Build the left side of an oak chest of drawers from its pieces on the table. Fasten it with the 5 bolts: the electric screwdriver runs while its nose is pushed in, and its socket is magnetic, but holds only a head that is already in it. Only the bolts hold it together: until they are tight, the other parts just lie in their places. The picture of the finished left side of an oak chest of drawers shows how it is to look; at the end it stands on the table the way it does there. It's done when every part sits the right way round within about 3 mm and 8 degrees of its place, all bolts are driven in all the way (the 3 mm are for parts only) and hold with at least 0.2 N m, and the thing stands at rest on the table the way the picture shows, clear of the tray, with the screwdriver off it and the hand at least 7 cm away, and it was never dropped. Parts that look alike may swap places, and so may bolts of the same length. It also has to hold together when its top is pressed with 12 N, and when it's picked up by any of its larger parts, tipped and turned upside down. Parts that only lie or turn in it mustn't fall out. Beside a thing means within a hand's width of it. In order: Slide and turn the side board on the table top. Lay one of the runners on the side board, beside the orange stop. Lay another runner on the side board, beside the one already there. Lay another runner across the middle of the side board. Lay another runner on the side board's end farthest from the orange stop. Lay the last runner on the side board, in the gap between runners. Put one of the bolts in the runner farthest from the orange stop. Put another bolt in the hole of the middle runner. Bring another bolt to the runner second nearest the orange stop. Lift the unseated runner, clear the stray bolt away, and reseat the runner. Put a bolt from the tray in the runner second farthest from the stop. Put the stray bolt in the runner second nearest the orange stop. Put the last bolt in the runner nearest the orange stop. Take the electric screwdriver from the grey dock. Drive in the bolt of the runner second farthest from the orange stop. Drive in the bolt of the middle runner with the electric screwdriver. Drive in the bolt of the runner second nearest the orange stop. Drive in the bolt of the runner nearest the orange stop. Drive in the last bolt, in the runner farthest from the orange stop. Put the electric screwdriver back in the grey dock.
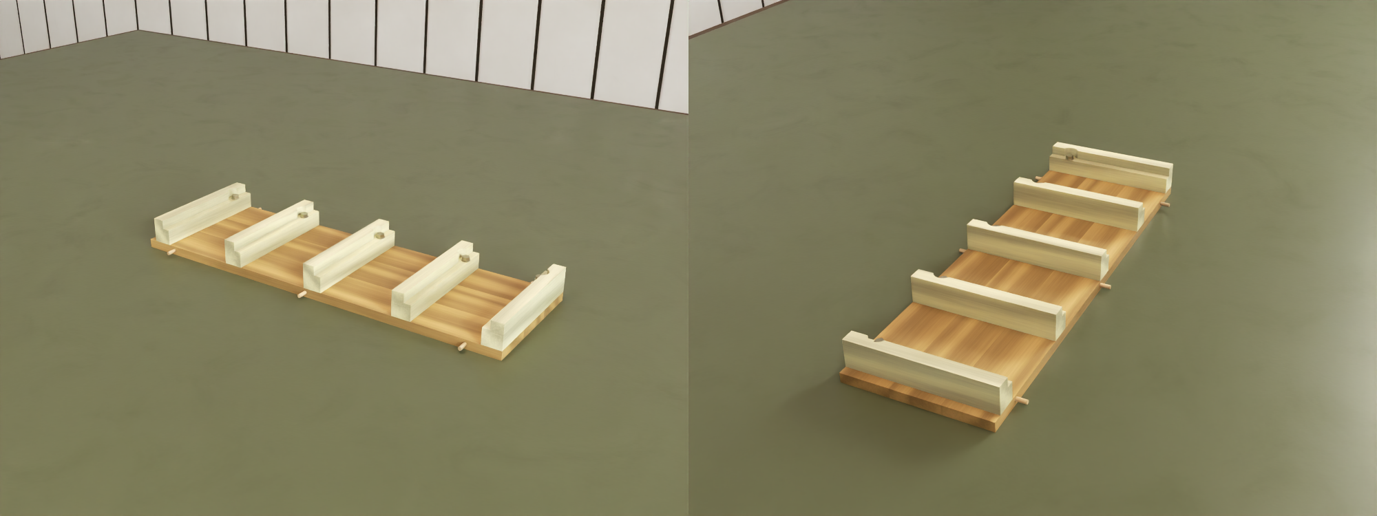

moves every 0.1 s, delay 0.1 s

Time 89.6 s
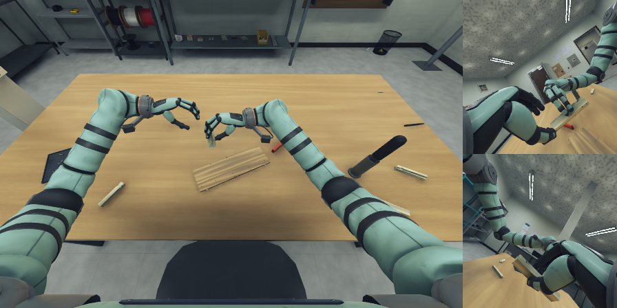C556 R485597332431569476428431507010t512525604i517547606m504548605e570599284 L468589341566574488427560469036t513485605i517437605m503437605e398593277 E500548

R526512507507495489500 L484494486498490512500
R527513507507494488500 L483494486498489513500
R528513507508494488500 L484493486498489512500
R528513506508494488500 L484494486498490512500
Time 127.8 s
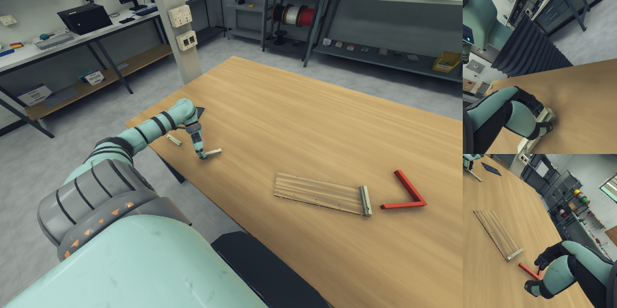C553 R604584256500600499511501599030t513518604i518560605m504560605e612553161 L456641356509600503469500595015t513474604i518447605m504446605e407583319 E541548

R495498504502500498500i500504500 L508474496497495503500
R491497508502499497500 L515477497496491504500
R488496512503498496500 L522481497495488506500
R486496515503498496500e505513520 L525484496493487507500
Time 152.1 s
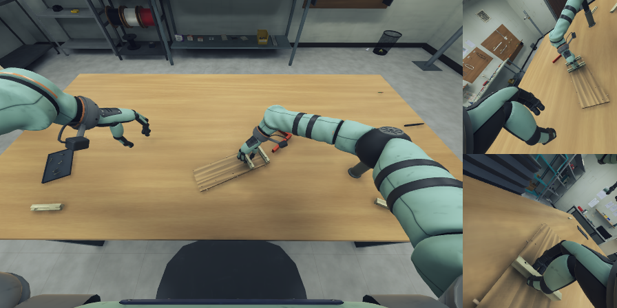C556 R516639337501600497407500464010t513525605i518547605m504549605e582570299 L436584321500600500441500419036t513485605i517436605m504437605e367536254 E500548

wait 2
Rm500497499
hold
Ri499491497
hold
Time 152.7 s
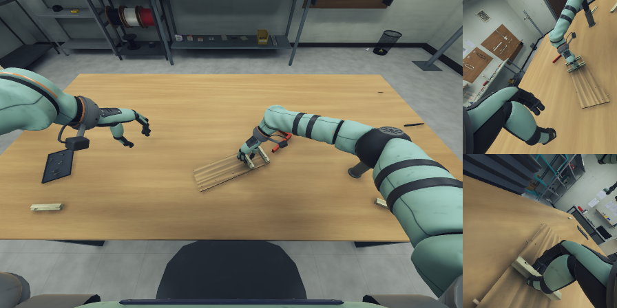C556 R516640337501600497407500464010t513525605i518547605m504549605e582570299 L436584321500600500441500419036t513485605i517436605m504437605e367536254 E500548

hold
hold
R500499499
R500500499499501499500
R500502499
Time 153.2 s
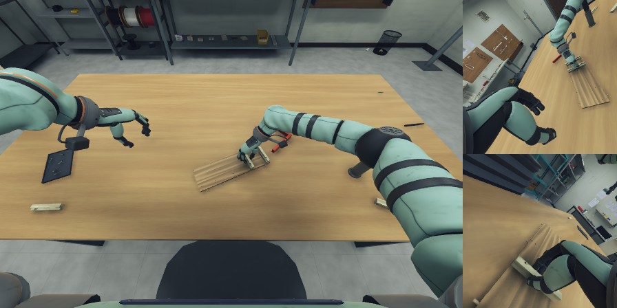C556 R516640337501600497407500464010t513525605i518547605m504549605e581570299 L436584321500600500441500419036t513485605i517436605m504437605e367536254 E500548

R500502499
R500501499
R500501499m500498499
hold
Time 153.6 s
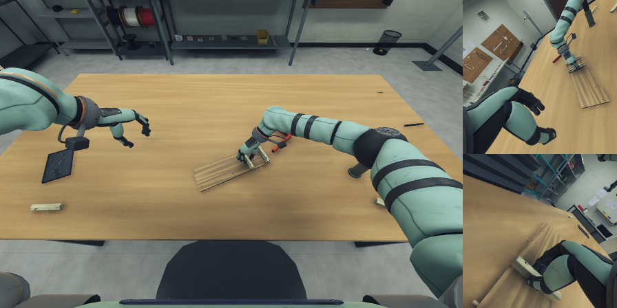C556 R516641337502600496406500465010t513525605i518547605m504549605e580571299 L436584321500600500441500419036t513485605i517436605m504437605e367536254 E500548

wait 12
Rm500499500
hold
hold
hold
hold
hold
Rt501509498i500494498
Rt500503499i500498499m500499500
Rt500499500i500501500m500501500
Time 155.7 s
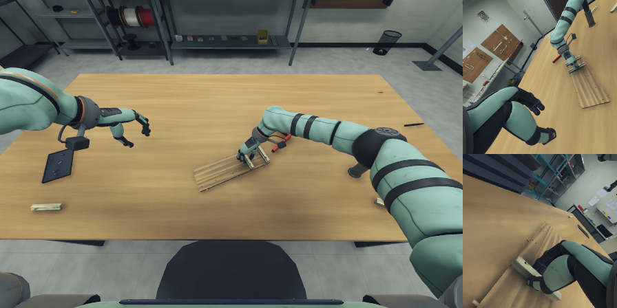C556 R516641337502600496406500465008t513526604i518545605m504548605e580571299 L436584321500600500441500419036t513485605i517436605m504437605e367536254 E500548

R501499499t500497500i500503500m500502500
Rt500496500i500504501m500503500
Rt500496500i500505500m500505500
Rt500492500i500512500m500510500
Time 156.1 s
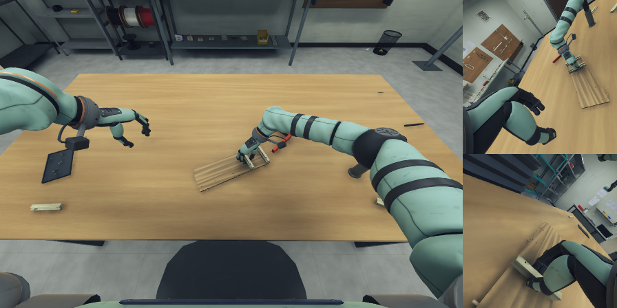C556 R516641337502600496406500465014t513523604i518548605m504550605e580571299 L436584321500600500441500419036t513485605i517436605m504437605e367536254 E500548

Rt500494500i500511500m500509500
Rt500497500
Rm500503500
hold
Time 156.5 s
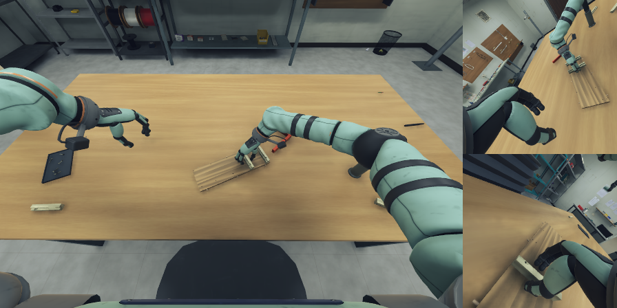C556 R516641337502600496406500465030t513517604i518560605m504560605e580571299 L436584321500600500441500419036t513485605i517436605m504437605e367536254 E500548

R501495499
R501491499
R500483499
R500475498
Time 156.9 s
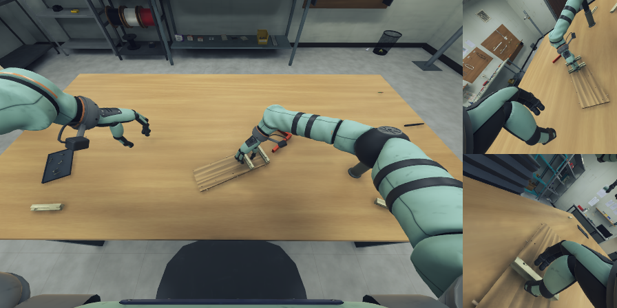C556 R516639337502600496406500465030t513517604i518560605m504561605e581570299 L436584321500600500441500419036t513485605i517436605m504437605e367536254 E500548

R501473498
R501474499e505484503
R501480499
R501486499
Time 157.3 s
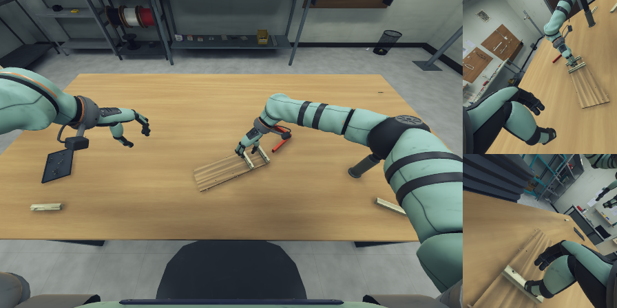C556 R516627337502600496406501465030t513517604i518560605m504561605e584563300 L436583321500600500441500419036t513485605i517436605m504437605e367536254 E500548

hold
R501497499
hold
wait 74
B499498493
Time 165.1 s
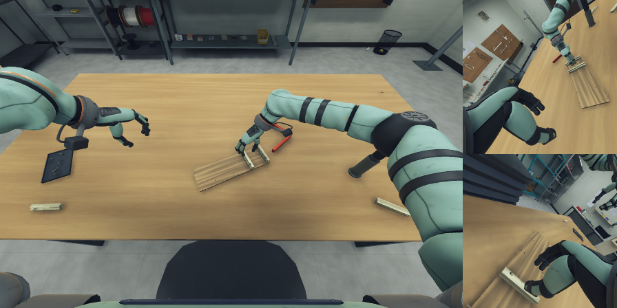C556 R516625337502600496406500465030t513517604i518560605m504561605e585561300 L436583321500600500441500419036t513485605i517436605m504437605e367536254 E500548

B498495479
R502498499500500501500 B496491463
B494488450
R503499498 B493485441
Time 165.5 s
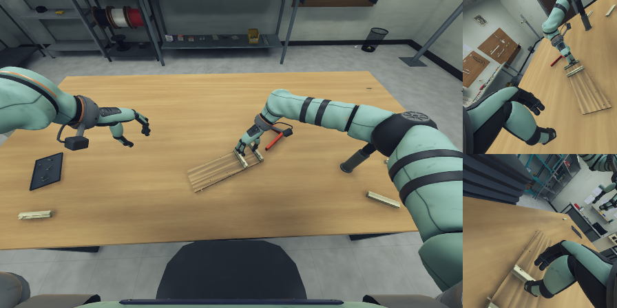C556 R517625337502600496406500465030t513517604i518560605m504561605e589561297 L437583321500600500441500420036t513485605i517436605m504437605e370536256 E500548

B492484435
B492484433
B492484435
B493486442
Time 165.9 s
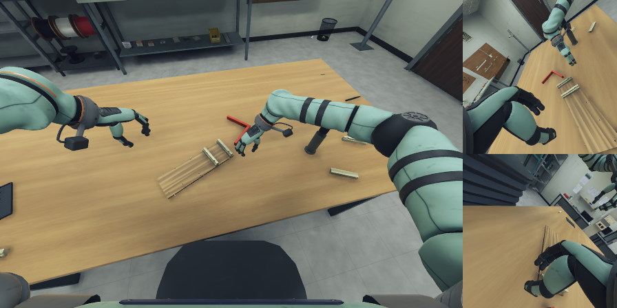C556 R516625337501600496406499465030t513517604i518560605m504561605e585561300 L436583321500600500441500419036t513485605i517436605m504437605e366536253 E500548

B494489452
B496492466
B498495482
hold
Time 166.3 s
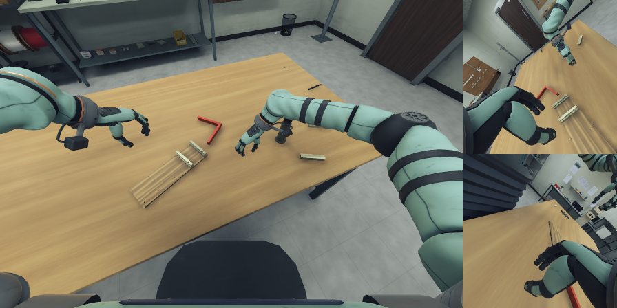C556 R515625337501600496406499465030t513517604i518560605m504561605e584561300 L436583321499600500441500419036t513485605i517436605m504437605e366536254 E500548

hold
hold
hold
hold
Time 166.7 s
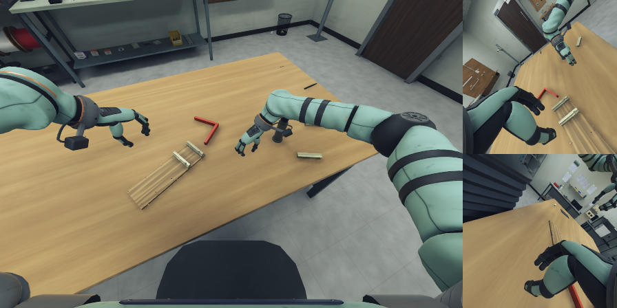C556 R516625337501600496406500465030t513517604i518560605m504561605e585561300 L436583321500600500441500419036t513485605i517436605m504437605e367536254 E500548

hold
hold
hold
hold
hold
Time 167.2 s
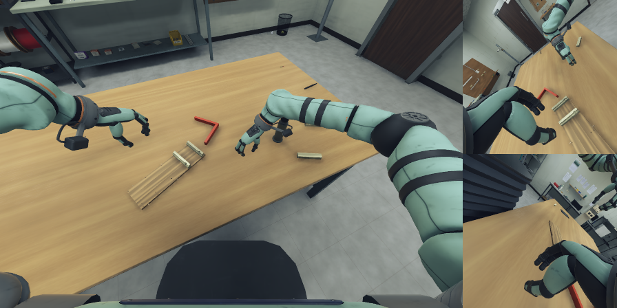C556 R516625337501600496406500465030t513517604i518560605m504561605e585561300 L436583321500600500441500419036t513485605i517436605m504437605e367536254 E500548

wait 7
R502498499500501500500
R505498499500503500500t500499500i500502500m500502500
R509498498500507500500t500498500i500503500m500503500
R513498498500510500500i500503500
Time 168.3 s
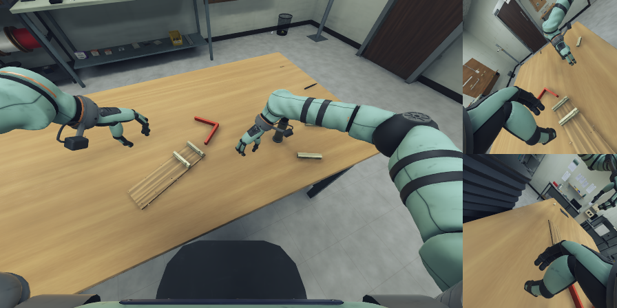C556 R517625337501600496406500467031t513517604i518560605m504561605e586561299 L436583321500600500441500419036t513485605i517436605m504437605e367536254 E500548

R517498499501513500500t500498500
R520498500501516500500
R522497500500517500500
R522497499500517500500
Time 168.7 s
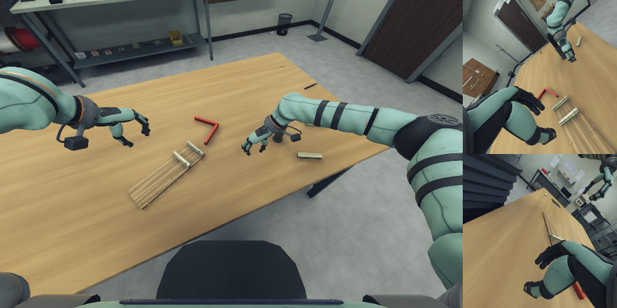C556 R524625337501600496401500486035t513515604i518563605m504564605e595559295 L436583321500600500441500419036t513485605i517436605m504437605e367536254 E500548

R522498499500517500500
R522498499500517500500
R522498499500517500500e517489488
R521498499501517500500
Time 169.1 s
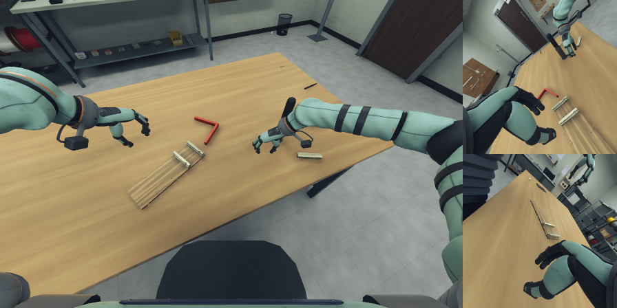C556 R534624337500600496401501516036t513515604i518563605m504564605e606554288 L436583321500600500441500419036t513485605i517436605m504437605e367536254 E500548

R521497499501517500500
R522497499500517500500
R522497499500517499500
R522497499500517499500
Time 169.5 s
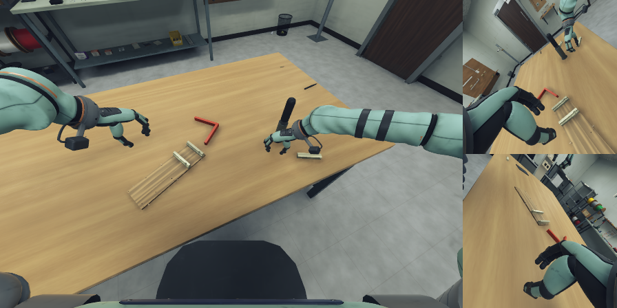C556 R543624337499600497408501539036t513515604i518563605m504564605e612550283 L436583321500600500441500419036t513485605i517436605m504437605e367536254 E500548

R521497500500517500500
R520498500501517500500
R520497499501517500500e507487492
R521496499500517500500
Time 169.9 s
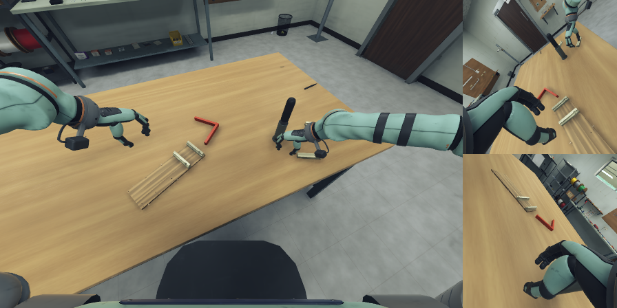C556 R552623337499600498421501562036t513515604i518563605m504564605e616545278 L436583321500600500441500419036t513485605i517436605m504437605e367536254 E500548

R521496499500517499500
R521496499500517499500
R521498499500517500500
R522498499501517500500
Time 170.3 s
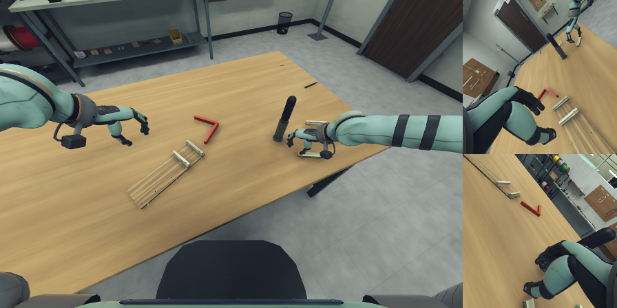C556 R561621336499600498440501580036t513515604i518563605m504564605e620540272 L436582320500600500441500419036t513485605i517436605m504437605e367535253 E500548

R522498499501517499500
R521498499500517499500
R521498499500517500500
R521498498501517500500
